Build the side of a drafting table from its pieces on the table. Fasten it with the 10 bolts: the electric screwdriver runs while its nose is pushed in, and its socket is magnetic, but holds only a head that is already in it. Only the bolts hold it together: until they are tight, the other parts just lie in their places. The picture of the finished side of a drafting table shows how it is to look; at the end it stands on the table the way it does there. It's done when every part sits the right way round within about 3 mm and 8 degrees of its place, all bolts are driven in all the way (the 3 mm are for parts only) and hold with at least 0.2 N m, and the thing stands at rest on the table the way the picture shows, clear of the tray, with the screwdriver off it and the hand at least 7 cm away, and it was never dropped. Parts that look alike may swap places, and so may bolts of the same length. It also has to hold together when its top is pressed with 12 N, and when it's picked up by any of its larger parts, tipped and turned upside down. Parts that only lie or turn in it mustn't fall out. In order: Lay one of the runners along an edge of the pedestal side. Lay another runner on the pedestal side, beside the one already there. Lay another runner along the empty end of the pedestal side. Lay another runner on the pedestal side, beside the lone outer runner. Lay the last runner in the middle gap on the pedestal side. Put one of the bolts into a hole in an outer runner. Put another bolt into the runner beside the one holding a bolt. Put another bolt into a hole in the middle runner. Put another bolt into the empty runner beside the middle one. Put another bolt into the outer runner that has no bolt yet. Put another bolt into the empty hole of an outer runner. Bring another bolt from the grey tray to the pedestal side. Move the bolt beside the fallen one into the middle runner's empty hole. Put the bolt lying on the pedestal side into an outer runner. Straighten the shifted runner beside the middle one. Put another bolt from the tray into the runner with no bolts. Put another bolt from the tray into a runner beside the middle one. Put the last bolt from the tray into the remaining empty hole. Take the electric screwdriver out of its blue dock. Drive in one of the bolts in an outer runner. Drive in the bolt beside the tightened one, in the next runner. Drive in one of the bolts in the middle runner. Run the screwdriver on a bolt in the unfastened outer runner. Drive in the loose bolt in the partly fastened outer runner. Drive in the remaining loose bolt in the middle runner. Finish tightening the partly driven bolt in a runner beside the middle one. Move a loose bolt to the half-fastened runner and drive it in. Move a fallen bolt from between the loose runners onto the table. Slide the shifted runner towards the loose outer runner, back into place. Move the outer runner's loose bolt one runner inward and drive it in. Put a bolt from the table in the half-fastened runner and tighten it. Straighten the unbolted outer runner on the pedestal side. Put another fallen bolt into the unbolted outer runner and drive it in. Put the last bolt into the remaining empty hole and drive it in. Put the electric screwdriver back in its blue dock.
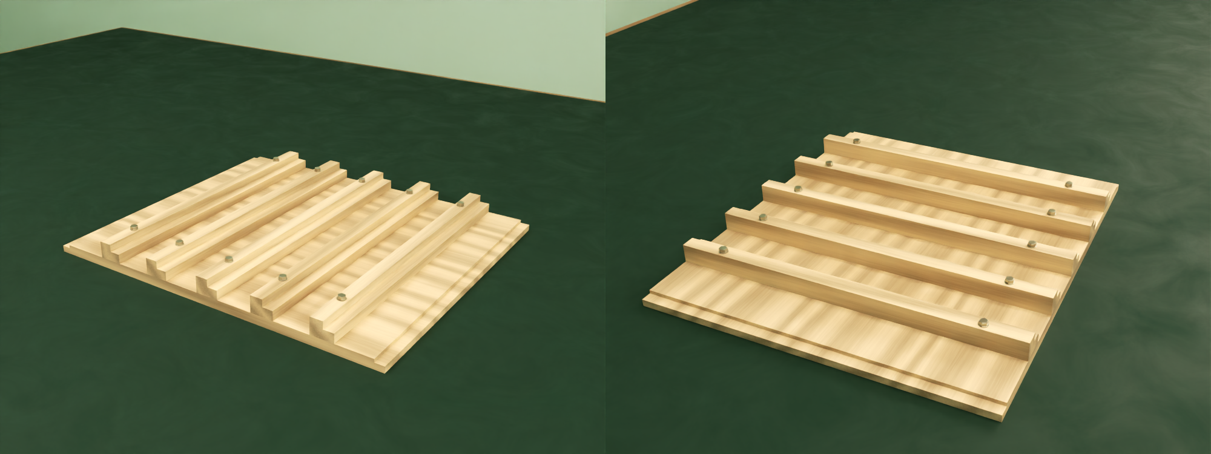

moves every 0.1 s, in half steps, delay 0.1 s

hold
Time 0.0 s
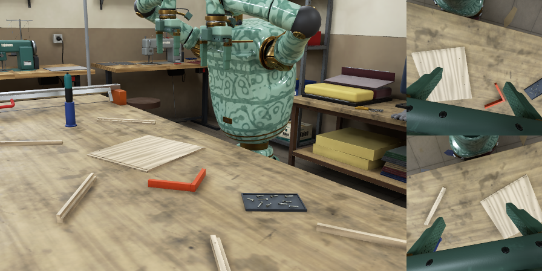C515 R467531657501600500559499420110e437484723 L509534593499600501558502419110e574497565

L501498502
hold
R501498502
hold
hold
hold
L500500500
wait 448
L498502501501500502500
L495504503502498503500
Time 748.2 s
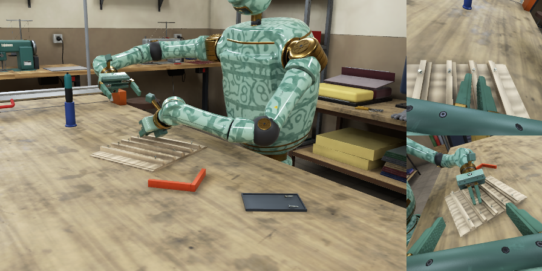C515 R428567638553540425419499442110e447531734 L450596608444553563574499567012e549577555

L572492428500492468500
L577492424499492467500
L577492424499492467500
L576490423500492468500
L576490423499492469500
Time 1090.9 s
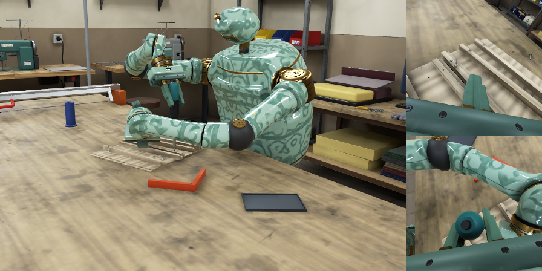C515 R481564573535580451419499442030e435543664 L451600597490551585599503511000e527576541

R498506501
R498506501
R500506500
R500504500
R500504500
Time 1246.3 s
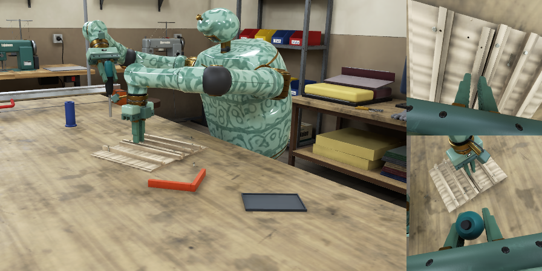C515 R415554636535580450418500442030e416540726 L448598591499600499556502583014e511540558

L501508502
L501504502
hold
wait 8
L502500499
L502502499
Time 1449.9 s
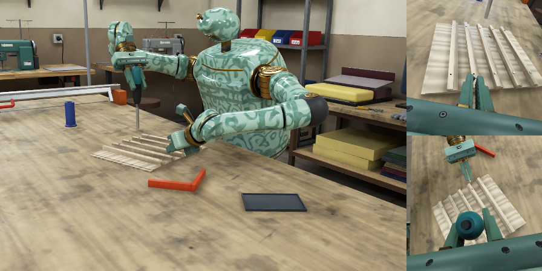C515 R448554594535580450419499442030e419535690 L477596561442552563575502566006e578557538

L487504521
L487504521
L490504517
L492504513
L497504509
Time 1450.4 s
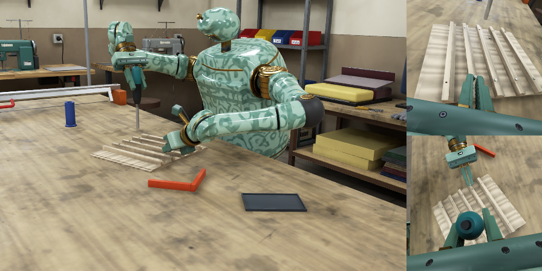C515 R448554594535580450419499442030e419535690 L473597565442552563575502566006e575558538

L501504504
L501504502
L500502500
L500502500
L501502502
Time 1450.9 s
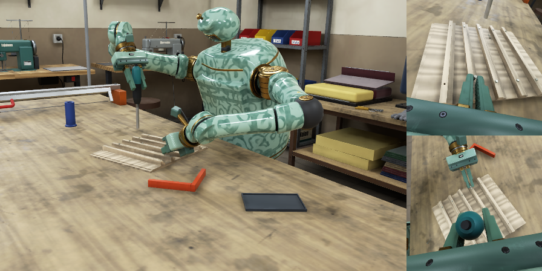C515 R448554594535580450419499442030e419535690 L473599566442552563575502566006e574558538

L501502502
L501502502
hold
hold
hold
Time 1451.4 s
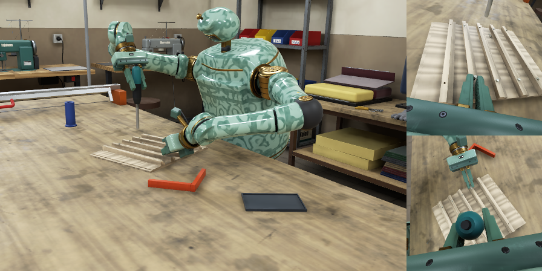C515 R448554594535580450419499442030e419535690 L473600566442552563575502566006e574559538

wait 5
L501500502
L501502502
hold
hold
L501500502500500500514
L501498502500500500505
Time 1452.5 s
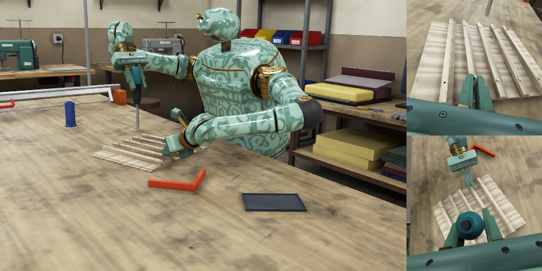C515 R448555594535580450419499442030e419535690 L472600566442552563575502566009e574559538

hold
L502498499
hold
hold
L504496499
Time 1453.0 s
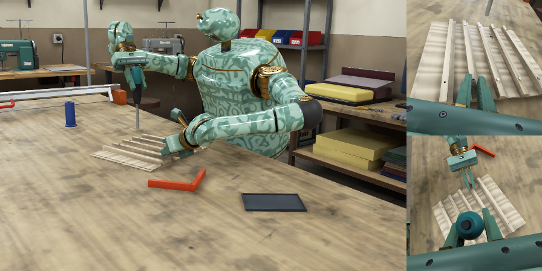C515 R448554594535580450419499442030e419535690 L473600566442552563575502566011e574559538

L508492494
L513486487
L518482481
L519482482
L514486486
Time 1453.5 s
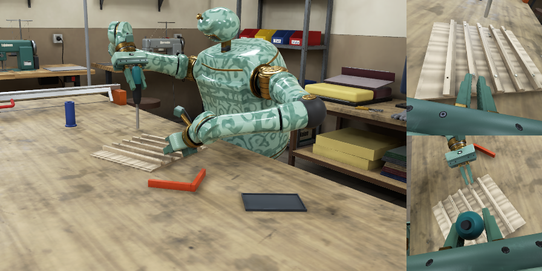C515 R448554594535580450419499442030e419535690 L476597563442552563575503566011e576558538

L509492492
L505496497
hold
hold
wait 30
R507498496 L502496506
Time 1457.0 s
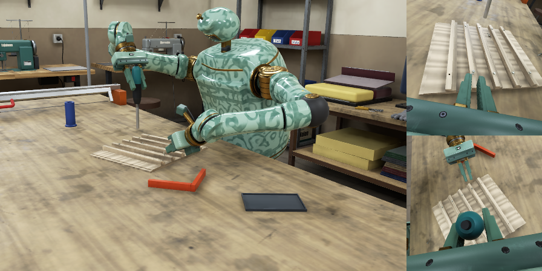C515 R448554594535580450419499442030e419535690 L477596561442552563575502566011e578557538

R513498487 L503492515500500500503
R524498472 L506488530500498500500
R535500459 L508482548500496500494
R549502443 L512474564500494500500
R560502431 L515468576499494498488
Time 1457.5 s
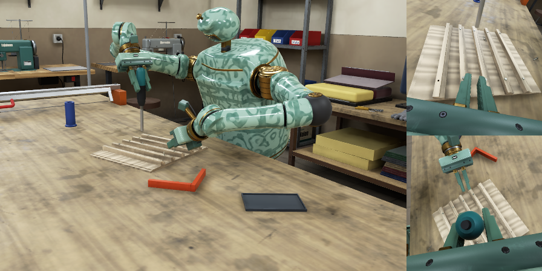C515 R454555587535580451419499442030e422534684 L478593569441552562574502568006e580556539

R565502425 L516466585499494498500
R566502422 L517464590500492500500e513480501
R558502432 L515464591500492500500
R549502443 L515466586500494500500
R535498462 L512470576500494500500
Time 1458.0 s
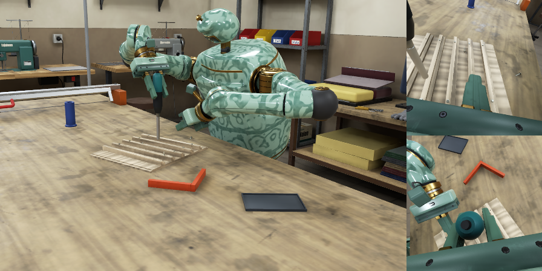C515 R469557568535580451419500442030e433533664 L482585591438553558569502573000e584552539

R523498477 L512476564500494500500
R511498488 L508482545
L505488528
L502494513
L502498506
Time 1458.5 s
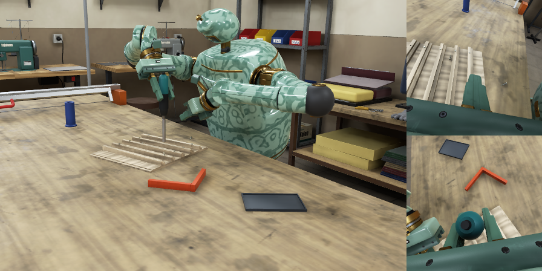C515 R473557563535580451419499442030e439532659 L484580604436553555567502575000e581550538

hold
hold
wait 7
R501498502 L501500502
R501506502 L502508503500508500500
R501516504 L502520503500520500500
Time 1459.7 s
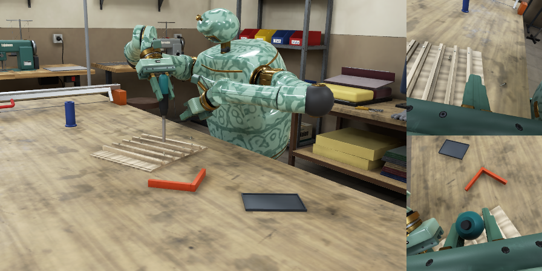C515 R473557563535580450419499442030e438533659 L484580604436553556567502575000e581550538

R499524503 L501532502500532500500
R499524503 L501540502500540500500
R501518502 L504542502500544500500
R501512502 L504542502500544500500
R501508502 L504540502500534500500
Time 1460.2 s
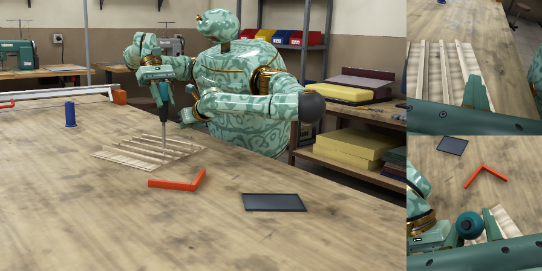C515 R473563563535580450419499442030e437536659 L484589604455553572585502552000e574555537

R501504502 L504540502498522501500
L503534501498510501500
L500528500
L500520500
L501514502
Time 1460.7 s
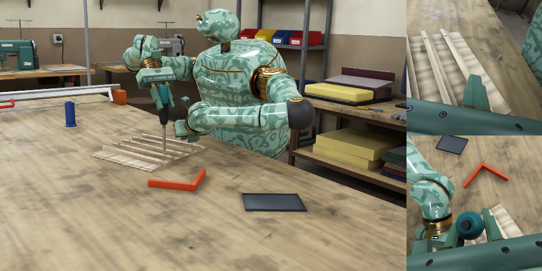C515 R473564563535580450419499442030e437537659 L484599604468553579593502536000e568560537

L503512501e498496501
L503510501
L500512500
L500514500
hold
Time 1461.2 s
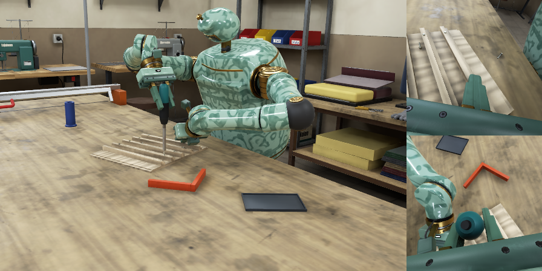C515 R474564563535580450419499442030e437537659 L484600604468552579593503536000e568559537

hold
hold
hold
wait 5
R500502500
R500504500
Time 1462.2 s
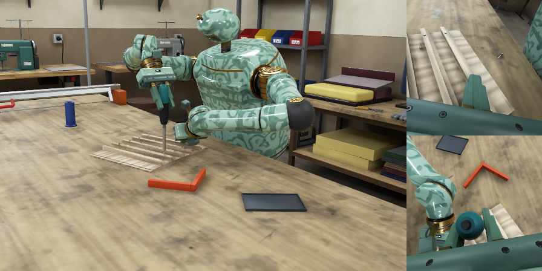C515 R474564563535580450419499442030e437537659 L484600604467551579593503536000e568560537

R498506501
R498504501
R500504500
R500506500
hold
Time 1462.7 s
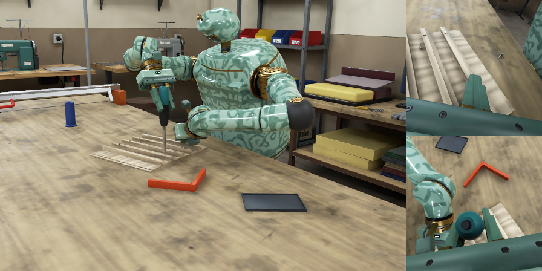C515 R473566563534580450419499442030e436538660 L484600604467552579593503536000e568560537

R500506500
hold
R502508499
hold
R500506500
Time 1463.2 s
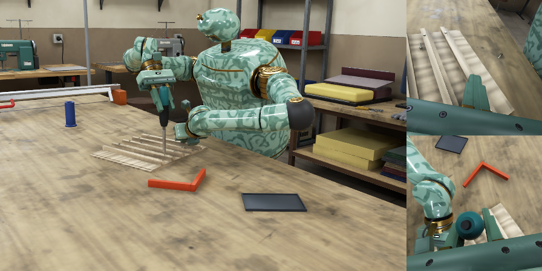C515 R473566563534579450419499442030e436538660 L484600604467552579593503536000e568560537

hold
R500504500
R500506500
hold
hold
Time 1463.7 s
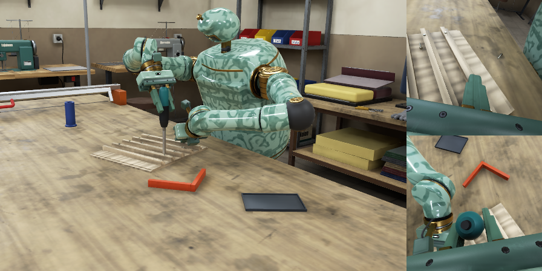C515 R474566563535579450419499442030e436538660 L484600604467552579593503536000e568560537

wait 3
Re503486501
hold
R500506500
hold
hold
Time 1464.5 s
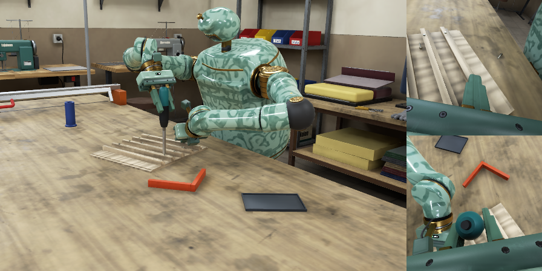C515 R474567563534579450419499442030e436537660 L484600604467552579593503536000e568559537

R500506500
hold
R500508500
hold
hold
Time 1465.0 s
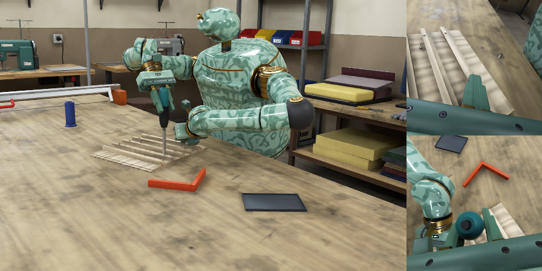C515 R473567563535579450419499442030e436537660 L484600604467552579593503536000e568559537

hold
hold
hold
R500508500
hold
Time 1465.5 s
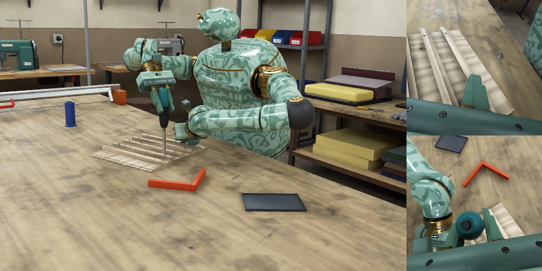C515 R473567563535579450419499442030e436537660 L484600604467552579593503536000e568559537

hold
hold
hold
hold
hold
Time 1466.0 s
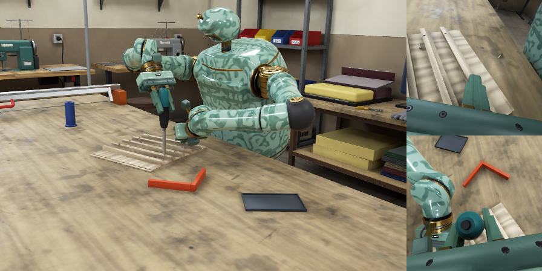C515 R473567563535579450419499442030e436537660 L484600604467552579593503536000e568559537

R500508500
hold
hold
hold
hold
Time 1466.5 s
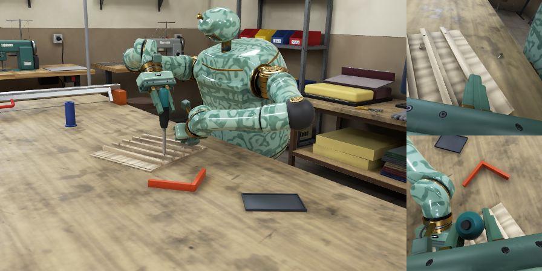C515 R473567563535579450419499442030e436537660 L484600604467552579593503536000e568559537

hold
R500508500
hold
hold
hold
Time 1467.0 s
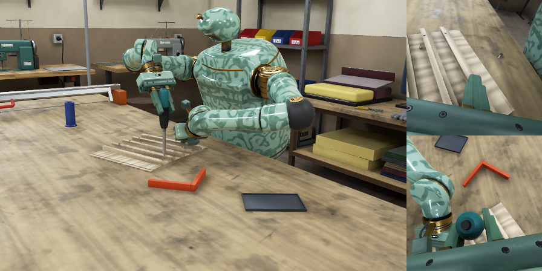C515 R473567563535579450419499442030e436537660 L484600604467552579593503536000e568559537

hold
R499508498
hold
hold
hold
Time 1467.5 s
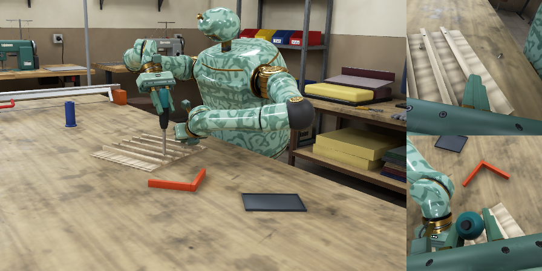C515 R473568563535579450419499442030e436537660 L484600604467552579593503536000e568559537

hold
R500508500
hold
hold
hold
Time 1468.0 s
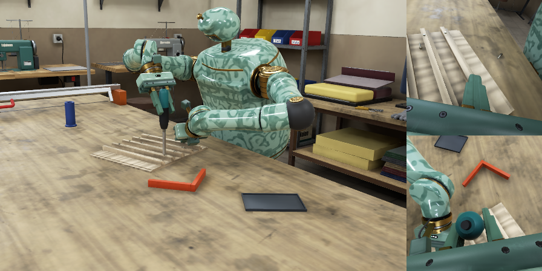C515 R473568563535579450419499442030e436538660 L484600604467552579593503536000e568559537

hold
hold
R500508500
hold
hold
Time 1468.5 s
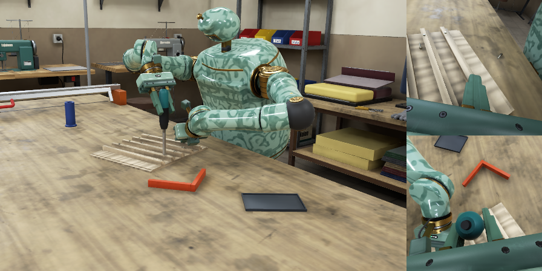C515 R473568563535579450419499442030e436538660 L484600604467552579593503536000e568559537

hold
hold
hold
R500508500
hold
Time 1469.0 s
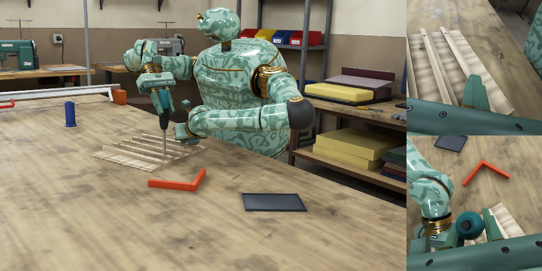C515 R473568563535579450419499442030e436538660 L484600604467552579593503536000e568559537

hold
hold
hold
hold
hold
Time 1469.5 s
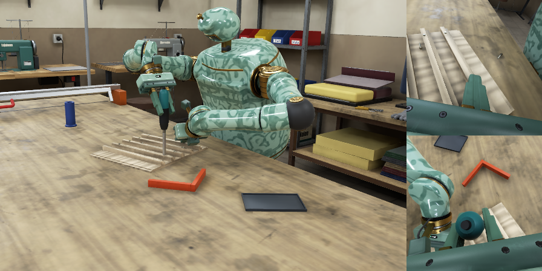C515 R474568563535579450419498442030e436538660 L484600604467552579593503536000e568559537

hold
hold
hold
Re503480501
hold
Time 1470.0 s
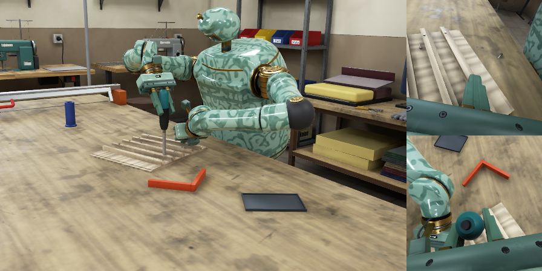C515 R474568563535579450419498442030e436538660 L484600604467552579593503536000e568559537

hold
hold
hold
hold
hold
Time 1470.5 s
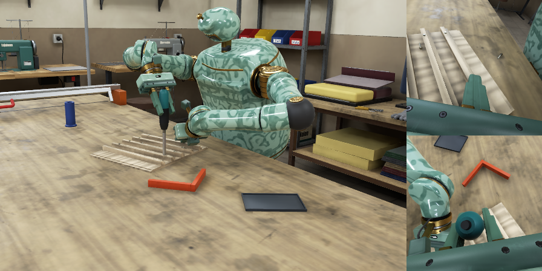C515 R474568563535579450419499442030e436535661 L484600604467552579593503536000e568559537

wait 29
R500504500
R500500500
R500490500
R500480500
R500466500
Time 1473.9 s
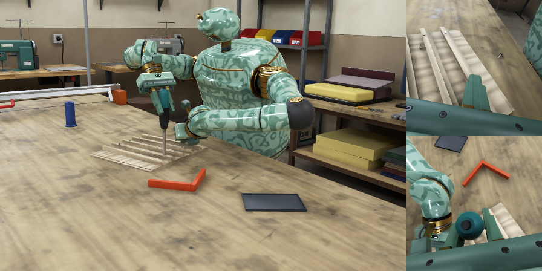C515 R473567563535580450419499442030e436535661 L484600604468552579593503536000e568559537

R498460501 L501512502
R493458507 L501508502
R485456517 L501500502
R469464536 L501484502
R450478555 L501464502
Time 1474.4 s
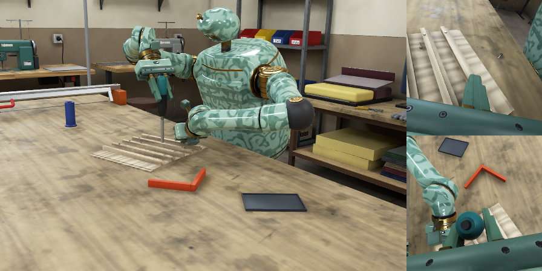C515 R471557566534580450419499442030e437529662 L484600604468552579593502536000e568559537

R439490570 L501452502
R433496576 L500450500
R433498576 L500460500
R431498577 L501476502
R431498577 L501490502
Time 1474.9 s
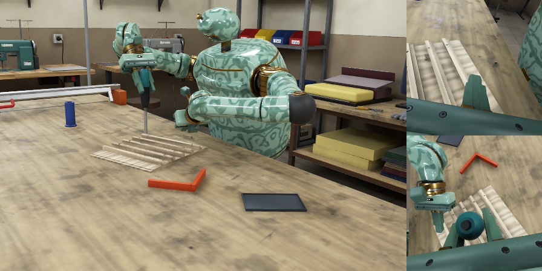C515 R455555584534579450419499442030e425529679 L484589604468553578593502537000e569555537

R431498577
R430498578
R431498580 L498500501499500498500
R431498580 L483502492492496491500
R431498577 L462506482483492482514
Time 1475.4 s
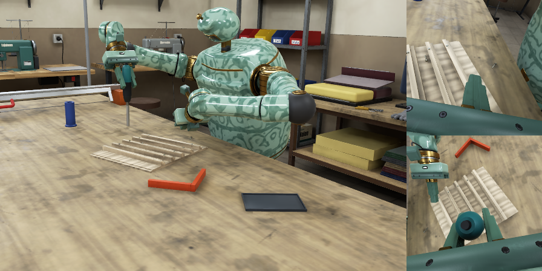C515 R437554604534579450419499442030e418531700 L484589604468554578593502537000e568555537

R433498576 L438510469471486471512
R438498573 L419512458461480464528
R449498561 L407512452454476461500e378430519
R465500541 L405512448453472462511
R480500521 L406510445452470465500
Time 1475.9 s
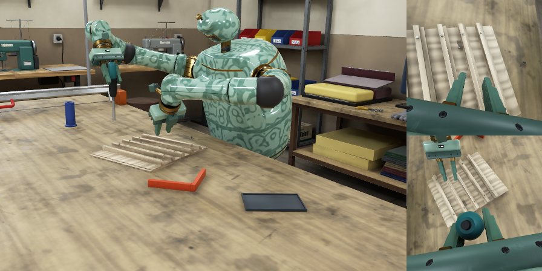C515 R421554622535579450419499442030e416533716 L465591594478582553585489552035e546544539

R494496509 L407508444452470467500
L411506447449470471500
R501498502 L414506447449470474500
L431502458458474480500
L452500472469482487500
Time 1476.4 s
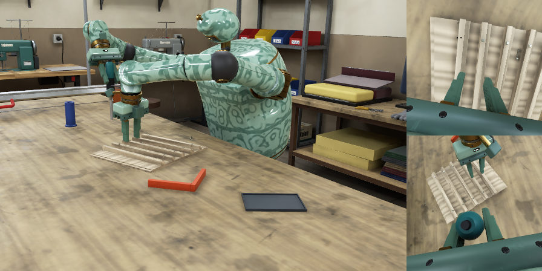C515 R419554624535580450419499442030e416534718 L442593581496599510564495576035e515529557

L474498486482490495500
hold
hold
L502500499
hold
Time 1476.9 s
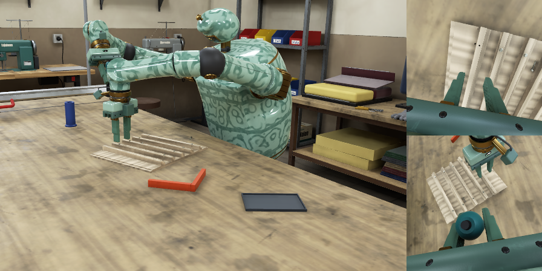C515 R419554623535580450419499442030e416534718 L437592578499600499559501581035e506528566

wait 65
L501500502500500500503
L501504502
L503512501500500500497
L504522502
L502530503498500501497
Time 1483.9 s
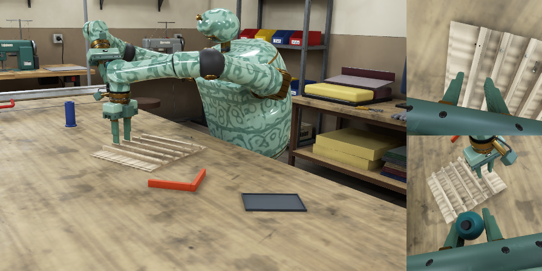C515 R419554623535580450419499442030e416534718 L437594578499600499559501581034e506529566

L502530503
L503526501
L503520501
L501518502
L501514502500500500503
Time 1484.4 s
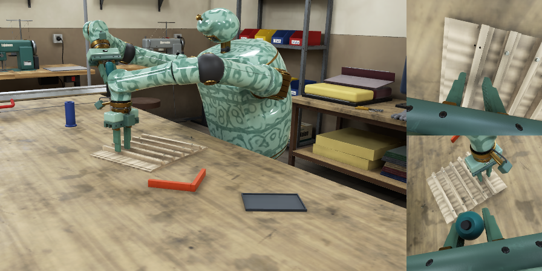C515 R419554623535580450419499442030e416534718 L437601578499600498559502581031e506532565

L501508502
L501502502500500500497
hold
hold
L503498501500500500470
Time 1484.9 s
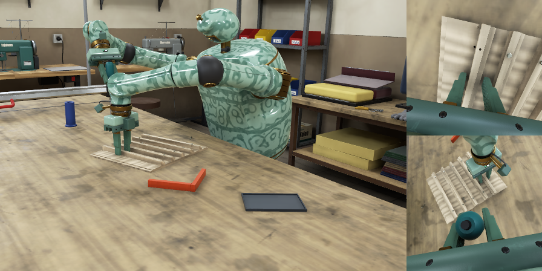C515 R419554623535580450419499442030e416534718 L437604579499600499559502581030e505534565

hold
hold
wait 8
L500496500
L500494500
L501492502
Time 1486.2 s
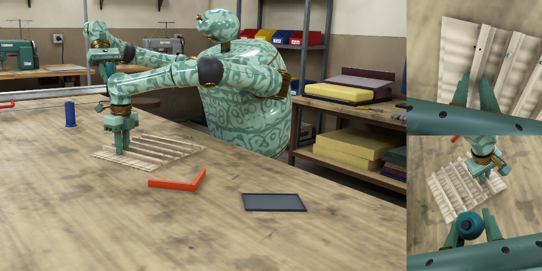C515 R419554623535580450419499442030e416534718 L437603578499600499559501581019e505534565

L501490502
L500490500
L499492496500498500500
L499496496500496500500
L497498495500496500500
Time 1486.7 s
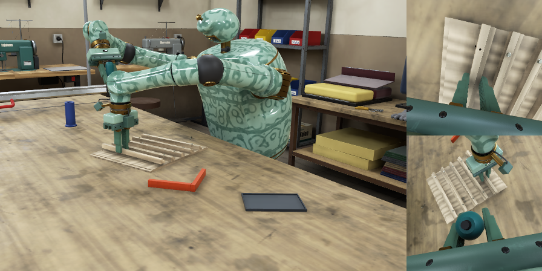C515 R419554623535580450419499442030e416534718 L437602578499600499558501581019e505533565

L498500497500496500500
hold
hold
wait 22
L501500502
L501502502
